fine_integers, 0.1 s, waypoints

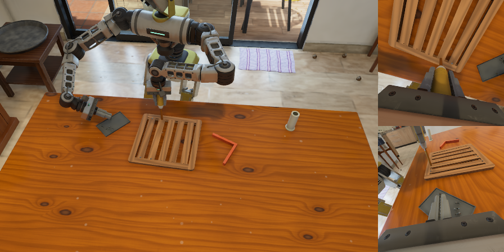R 457 -145 63, -23 85 -48, 97 26 0, 2. L 354 97 138, 1 0 -100, 34 -94 0, 31. Base. Camera 1267 555 1171, -61 -21 -77, -32 95 0
45665,-14496,6349,-13211,-17191,-7881,164,35425,9708,13805,30906,5499,232,3131,0,0,0

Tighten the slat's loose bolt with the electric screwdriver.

45637,-14461,6298,-13213,-17185,-7878,0,35388,9791,13474,30951,5502,381,2128,1,2,1
